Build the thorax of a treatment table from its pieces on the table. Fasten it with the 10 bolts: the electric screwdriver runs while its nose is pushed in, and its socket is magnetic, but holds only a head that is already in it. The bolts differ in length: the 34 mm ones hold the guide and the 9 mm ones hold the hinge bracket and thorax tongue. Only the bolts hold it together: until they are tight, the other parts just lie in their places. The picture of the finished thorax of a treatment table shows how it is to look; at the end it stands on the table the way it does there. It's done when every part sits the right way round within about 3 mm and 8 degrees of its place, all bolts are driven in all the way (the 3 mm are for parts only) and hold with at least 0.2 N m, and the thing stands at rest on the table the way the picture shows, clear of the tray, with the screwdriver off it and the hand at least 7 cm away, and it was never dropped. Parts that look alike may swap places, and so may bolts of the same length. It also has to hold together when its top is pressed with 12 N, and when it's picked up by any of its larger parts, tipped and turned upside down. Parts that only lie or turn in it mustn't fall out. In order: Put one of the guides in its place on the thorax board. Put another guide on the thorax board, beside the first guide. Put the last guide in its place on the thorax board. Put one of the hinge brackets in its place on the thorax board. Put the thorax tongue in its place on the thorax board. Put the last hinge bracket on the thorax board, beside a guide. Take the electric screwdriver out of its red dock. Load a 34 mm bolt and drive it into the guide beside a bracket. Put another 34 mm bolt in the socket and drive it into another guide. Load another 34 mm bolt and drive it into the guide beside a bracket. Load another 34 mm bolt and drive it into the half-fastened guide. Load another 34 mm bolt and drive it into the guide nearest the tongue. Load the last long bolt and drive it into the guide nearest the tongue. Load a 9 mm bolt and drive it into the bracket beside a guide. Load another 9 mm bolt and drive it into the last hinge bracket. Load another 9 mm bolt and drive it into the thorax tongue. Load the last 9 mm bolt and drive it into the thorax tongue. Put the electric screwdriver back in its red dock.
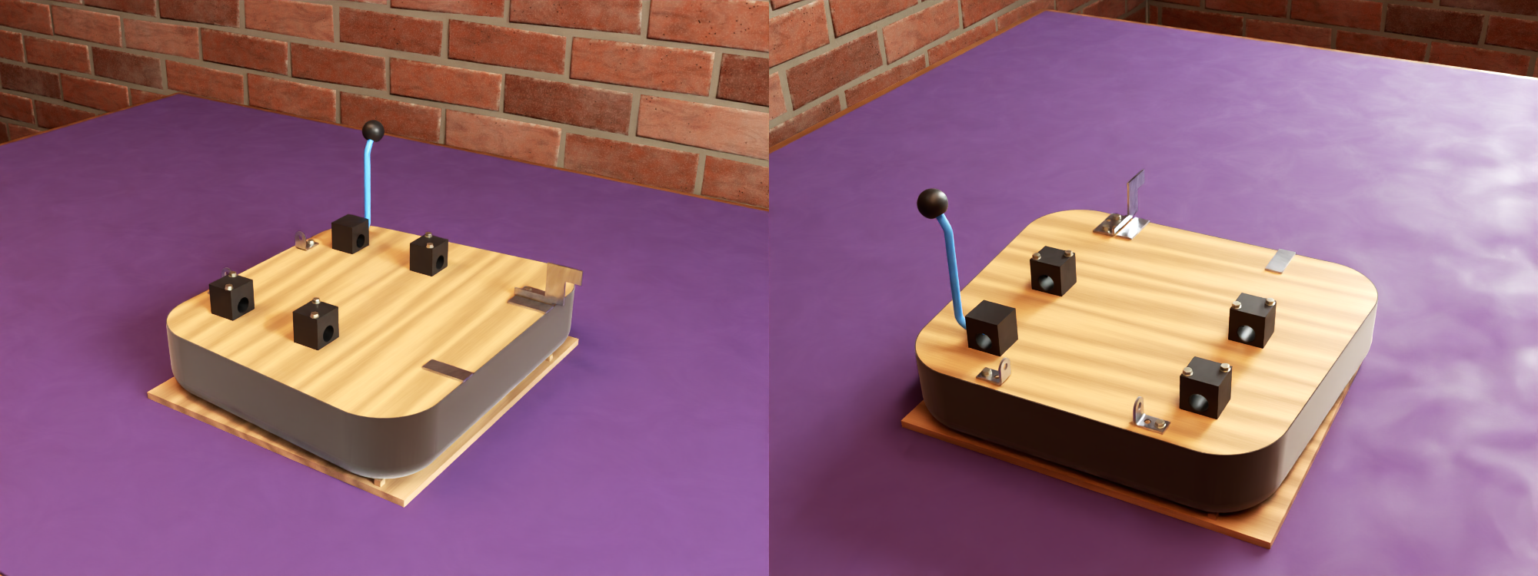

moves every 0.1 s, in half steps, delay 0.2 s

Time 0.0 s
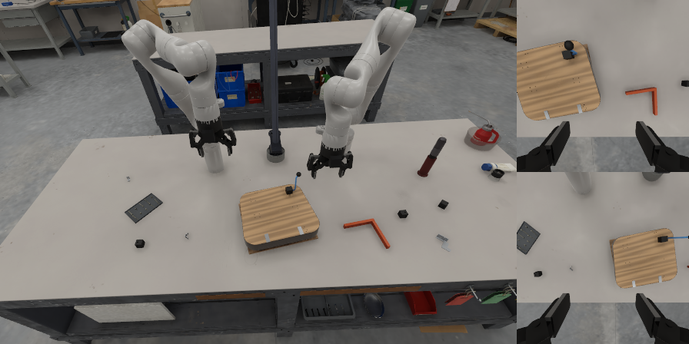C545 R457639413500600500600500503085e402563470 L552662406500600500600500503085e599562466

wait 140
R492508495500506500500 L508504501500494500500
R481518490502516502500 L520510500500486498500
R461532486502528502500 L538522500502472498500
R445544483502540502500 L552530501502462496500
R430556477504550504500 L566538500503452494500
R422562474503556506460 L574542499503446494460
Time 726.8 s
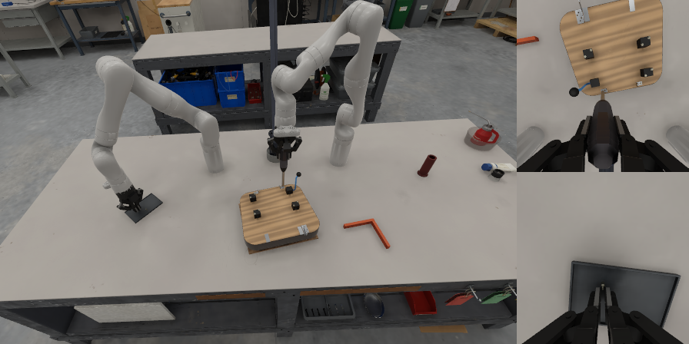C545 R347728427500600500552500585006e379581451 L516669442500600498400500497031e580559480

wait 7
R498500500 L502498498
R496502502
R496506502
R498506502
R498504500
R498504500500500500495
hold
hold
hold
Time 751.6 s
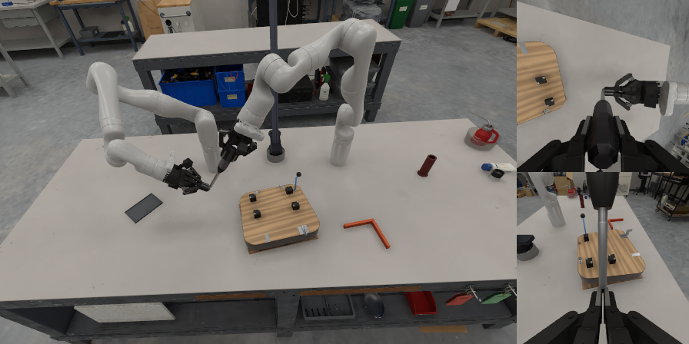C545 R440678411580559502502500400002e349597476 L467640412449586498414449498031e571567461

hold
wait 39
R502500500500500500514
R502500500500500500506
hold
hold
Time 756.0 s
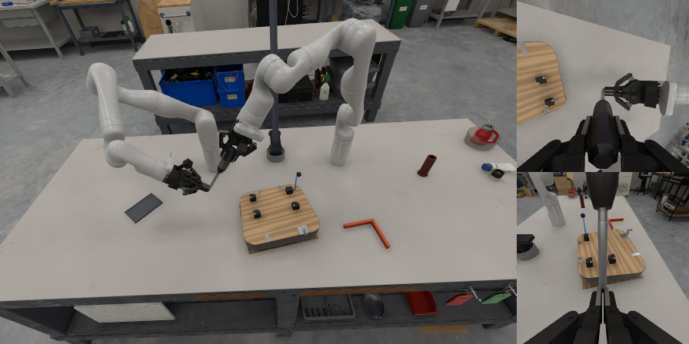C545 R440679412580559502502500400002e349597476 L466640412449586498414449498031e571567461

R492500499
R478498500
R460496500504504500500
R443494503512510503500
R441500506523518506500 L508498497500500498500
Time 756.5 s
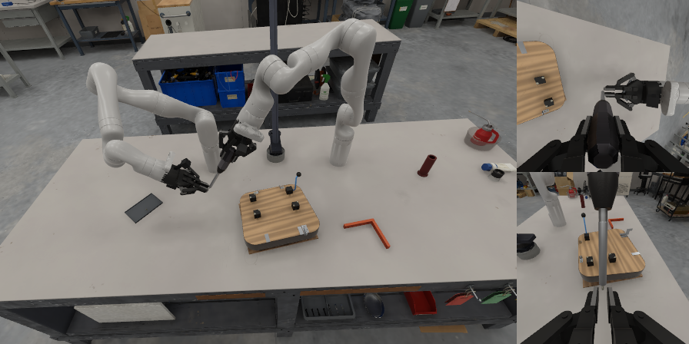C545 R439679412580559502503500400012e349597476 L466641412448586498414448498031e571567461

R447512507535530509500 L521502492498500496500
R459522510541536512500 L540506484499500492500
R461524510543538512500 L560508478501500488500
R461524508543540512503 L577510469502500482500
R461522504541540512500 L590514465500500478500
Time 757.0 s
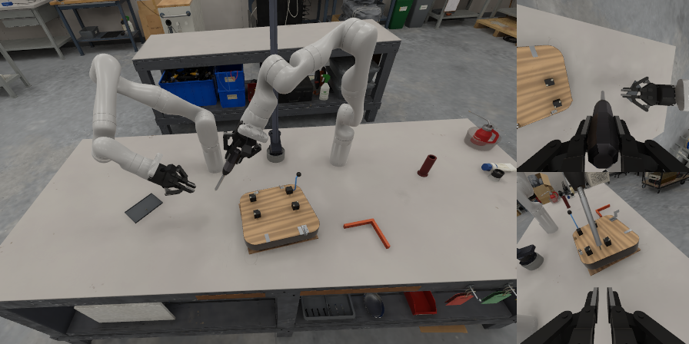C545 R424681414576565500478526406012e353591481 L472642410453588497412453498031e571567461

R464520502539540512500 L598518465500500478500
R461522504539542512495 L604522468502500478500
R461522506539544512500 L603522470502500476500
R463520508537544512500 L597522469500500476500
R465522509535544511506 L596522465500500476500
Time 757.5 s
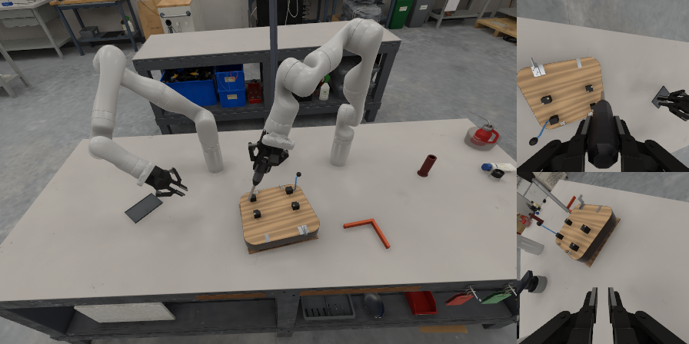C545 R415686415570572499446551433015e362583480 L494646402468595498405468497031e575566460

R463524506535546511500 L596520465500500476500
R463526506535546511500 L596518467500500478500
R463526508533548509500 L591516471500500478500
R463524508531548509500 L581524474502500482500
R461524508531548511500 L560536480501500486500
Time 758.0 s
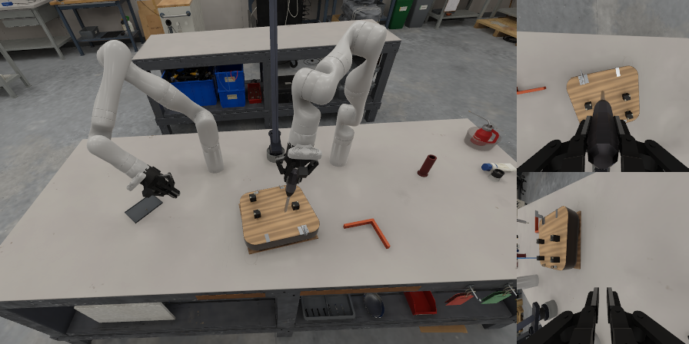C545 R404693417561579496421560486011e369577477 L522652393491600498400491497031e577567457

R463522508531548509500 L539544488
R459522506529550509500e515492491 L520546496498500496500
R459522506527550509500 L508540499
R461522506527550509500 L498530502500500498500
R463522506527552509500 L498516502
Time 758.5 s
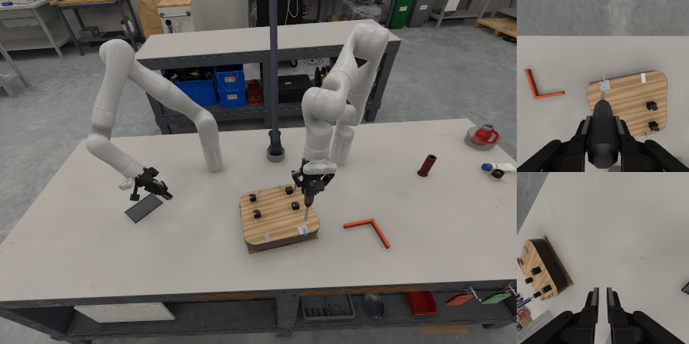C545 R393699419552585494423550538011e374575474 L535662389500600499400500497031e578568455

R463520506525552508500
R461520508523552508500
R461522506521554508500
R461522506521554508500
R461522508521554508500
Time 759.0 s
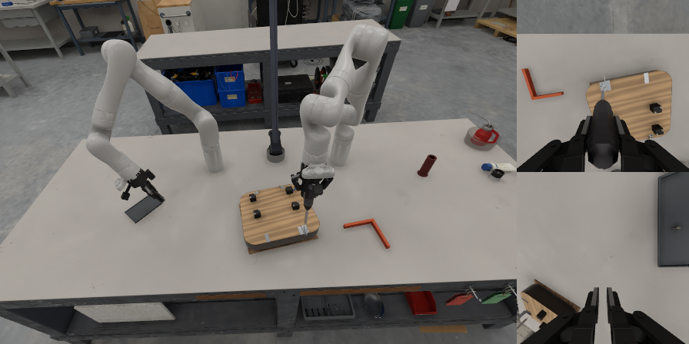C545 R383705421543590491449532580011e378573471 L534666389500600499400500497031e577569454

R461520510520554506500
R461522512518556506500
R461522512518556506500
R463522508516556506500
R463522508514556505500
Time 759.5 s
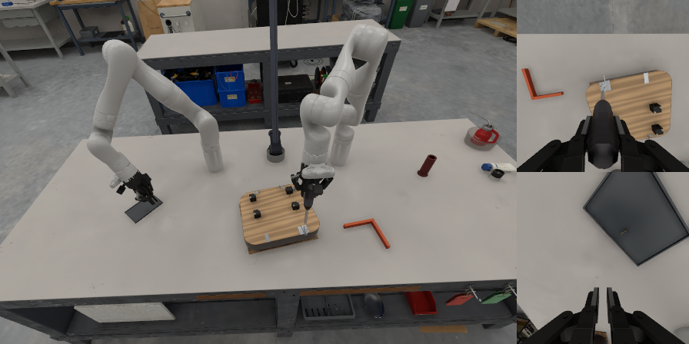C545 R373711424533594488496514599011e381573467 L534666389500600499400500497031e577569454

R461522508514556505500e503504488
R461520504512556505500
R463518504510552505500
R467520505508546503500
R474522503506536503500
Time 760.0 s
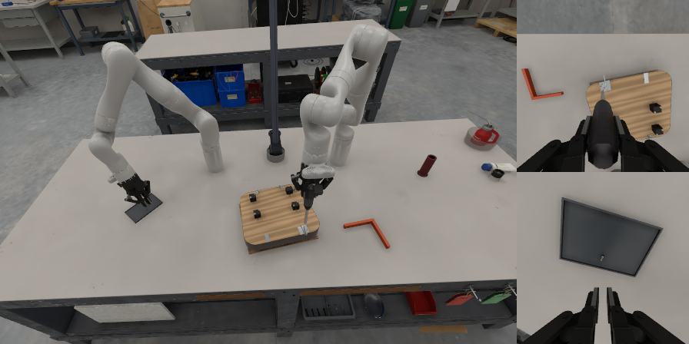C545 R363717426522597486545503589011e381574463 L534666389500600499400500497031e577569454

R484524502504524502500
R494520501502512502500
R500514500
R500506500
hold
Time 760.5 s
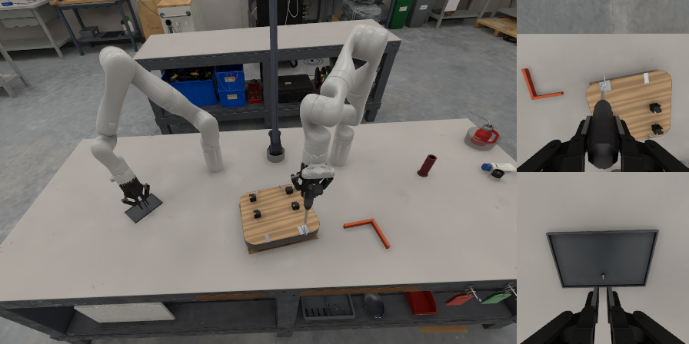C545 R359722426517597485565500576011e380577459 L534666389500600499400500497031e577569454

R500500500
hold
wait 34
R500504500 L498502500
R502512500 L496506498
R504518500 L496512498
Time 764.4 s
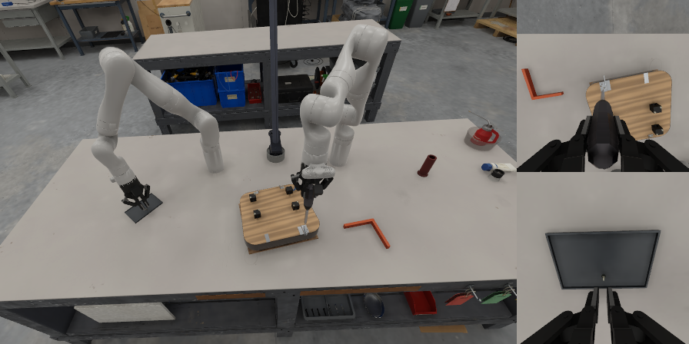C545 R359722426517597485565500576011e379577459 L534666389500600499400500497031e577569454

R504520498 L498512496
R502516498500500500500 L500510496
R502514498
R500508498
hold
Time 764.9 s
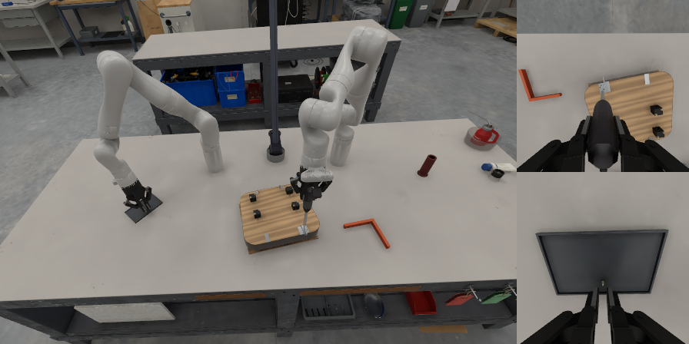C545 R359727426517597485565500576011e377579457 L534669389500600499400500497031e576570453

R500500500
R500500500500500500497
hold
hold
hold
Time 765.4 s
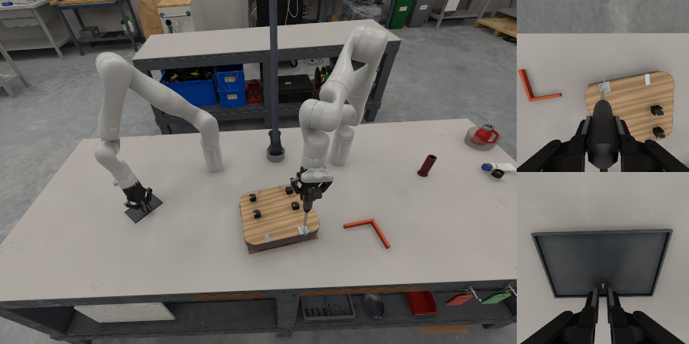C545 R359728426517597485565500576006e376580457 L534669389500600499400500497031e577570453

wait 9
R500500502504500504500
R496502504509502511500 L502500500
R498504504514502517500
R498504504518502520500
R500504500516500518500
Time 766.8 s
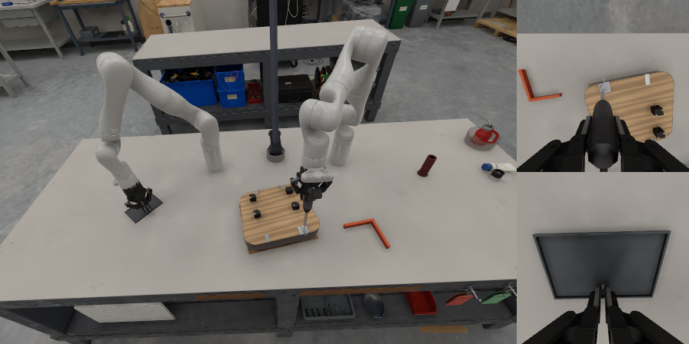C545 R359728426514598488566500575006e379579454 L534669389500600499400500497031e577570453

R498504498513500513500
R500504498507500509500
R500504498504500504500
hold
hold
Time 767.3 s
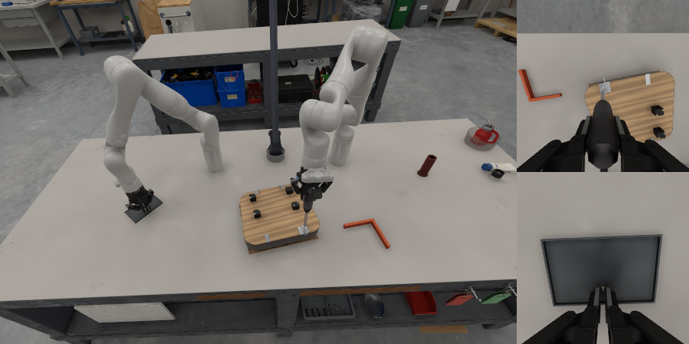C545 R358729426500600499566500575006e391579443 L534669389500600499400500497031e577570453

hold
R502502500500500500495
hold
hold
hold
R500502500
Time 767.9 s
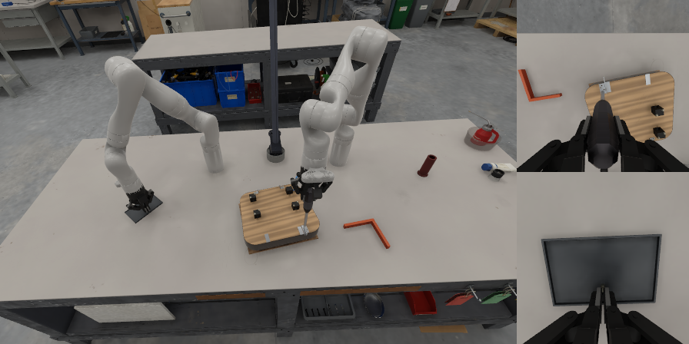C545 R359729426500600500566500575002e392579443 L534669389500600499400500497031e577570453

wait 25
L500502500
L500506502
L500506502
hold
hold
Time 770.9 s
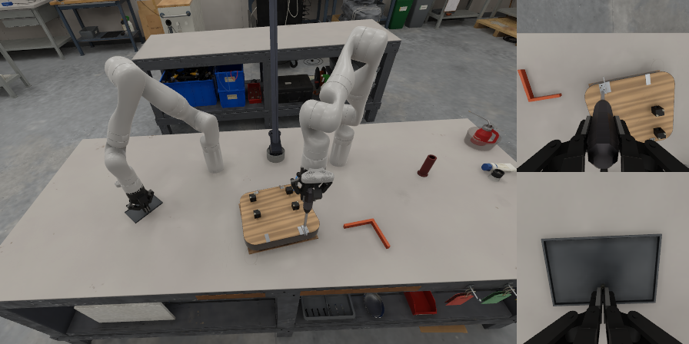C545 R359729426500600500566500575002e392579443 L534670389500600499400500497031e577570453

L500504500
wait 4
L498502498
L498500496
L500500498
L502500500
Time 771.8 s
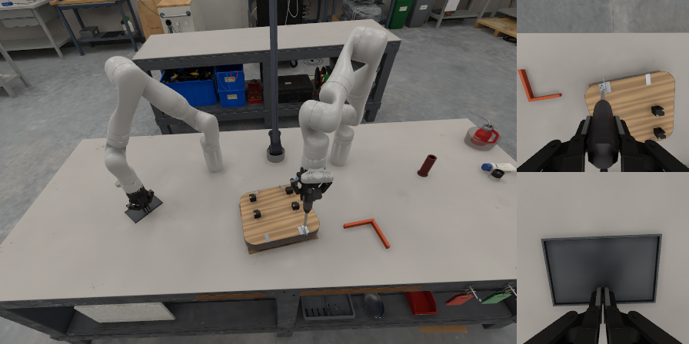C545 R359729426500600500566500575002e392579443 L534670388501600499400501497031e576570453

L504500502
L504500502
L502500504
L498500504
L496500500
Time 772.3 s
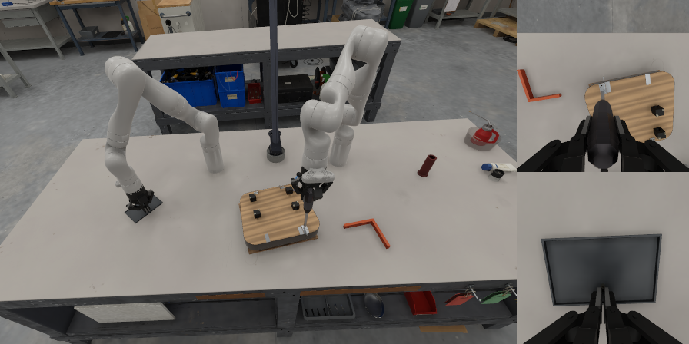C545 R359729426500600500566500575002e392579443 L534670389500600499400500497031e577569453

L496500498
hold
L502498498
hold
L502500498
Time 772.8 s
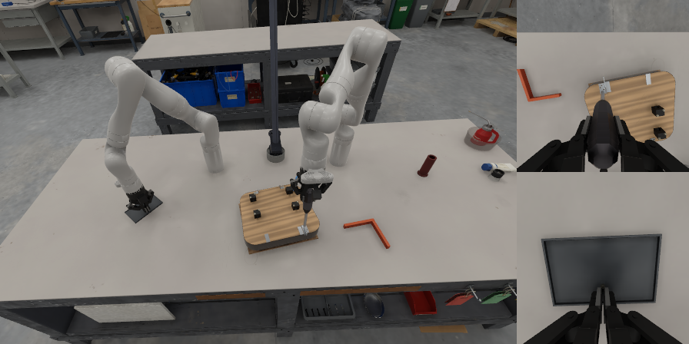C545 R359729426500600500566500575002e392579443 L534670389500600499400500497031e576570452

hold
hold
hold
hold
hold
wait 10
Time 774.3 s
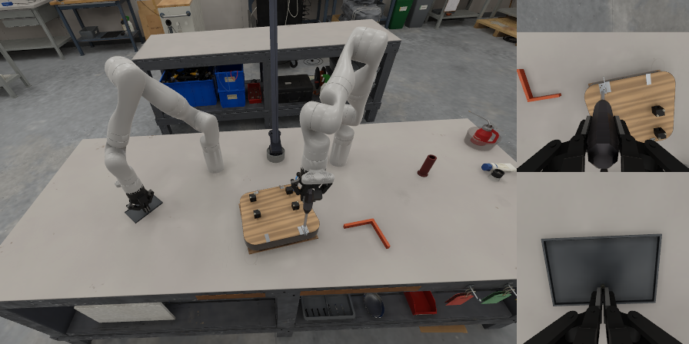C545 R359729426500600500566500575002e392579443 L534670389500600499400500497031e577570452

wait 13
L500502500
R502498500 L500506500
R502496500 L500510502
R500492500 L502510502
R498484500500498500500 L502514502
R498472500
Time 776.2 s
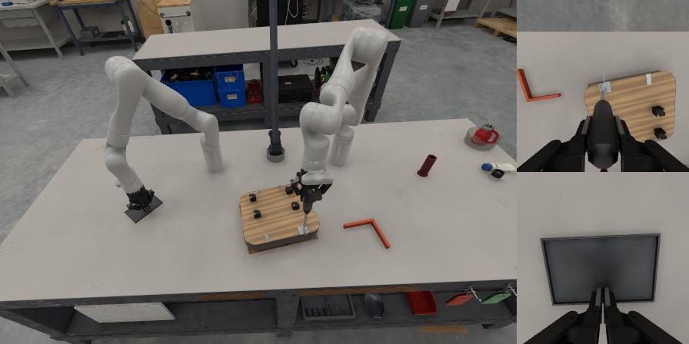C545 R359728426500600500566500575002e392579443 L534671389500600499400500497031e577570452

R508456499500490498500 L502510502498500498500
R526440497501480494500
R547426491501466492500 L504510502
R566420486499454488500
R578420483497444486500
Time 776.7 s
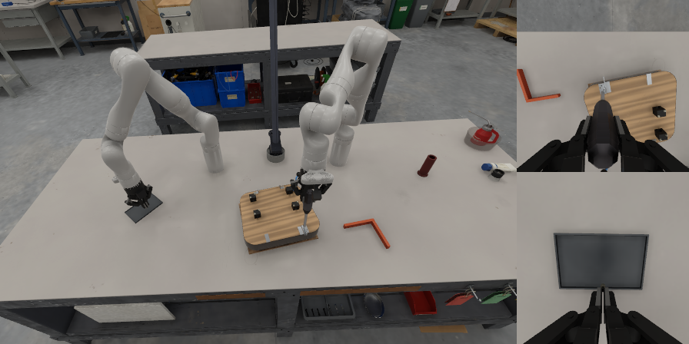C545 R361719426501600500560499580002e397574448 L534672389500600498400500497031e577569453

R580422484495442485500 L502510500
R580428482495440485500
R580432484494440483500
R574442483492442483500
R564450484490442483500 L504512502
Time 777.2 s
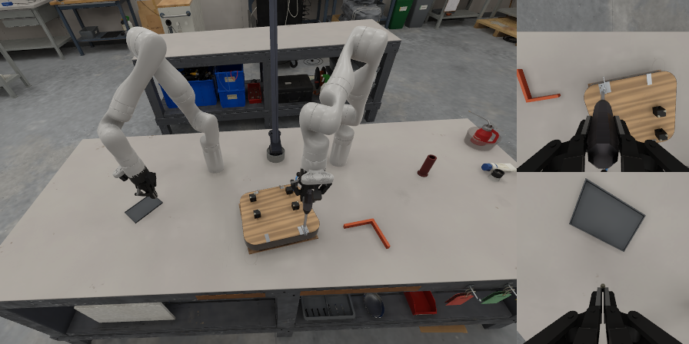C545 R378700423511599500521498598002e408564463 L534672389500600498400500497031e577570453

R557462488488442483500e488496525
R547470489486444483500
R543478490485444485500e472502517
R537484490483444484500e460506516 L502512500
R533492491481444484500e446510517
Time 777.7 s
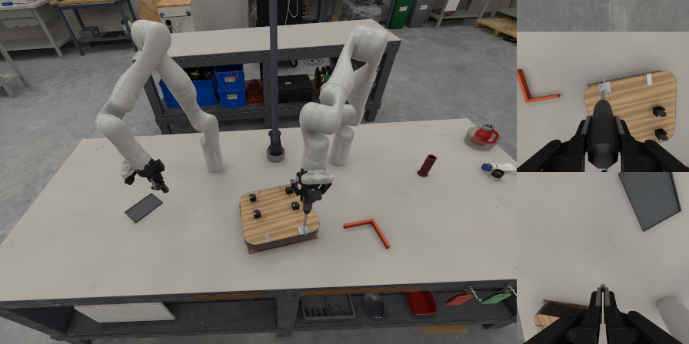C545 R397686419526597501464509593002e409561471 L534672389500600498400500497031e577569453

R529500493480446482500e436514516
R529502493480446482500e430518515
R527502495477448484500
R527502495477450486500e451516507
R526504497475450486500 L502512500
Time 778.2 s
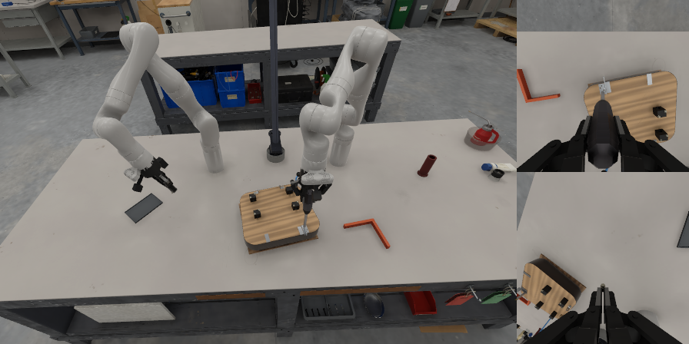C545 R405684417538592501426530560002e396564475 L534672389500600498400500497031e577570453

R527504495475450484500 L504512500
R525504494473450483500
R527504495471450485500 L504512502
R528504497469450485500
R530502497468450483500 L502510502
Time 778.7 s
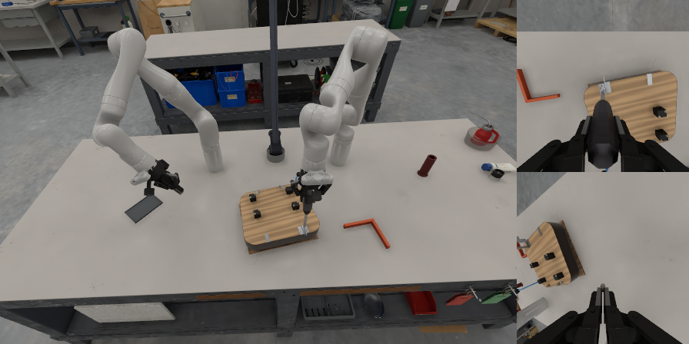C545 R412685415550587502414549512002e384569476 L534672389500600498400500497031e577570453

R529502495468452483500
R529502495465454485500
R529502495463454484500
R527500495463456484500
R525500492463456484500
